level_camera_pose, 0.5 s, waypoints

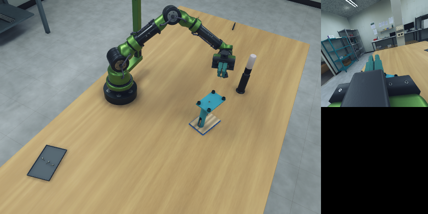R 282 685 831, -28 -15 -95, -96 10 27, 6. Camera 1724, 3 74 68, 100 -4 0
R570671458472485405404510527006

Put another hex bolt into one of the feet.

R580694457469473409405499532000
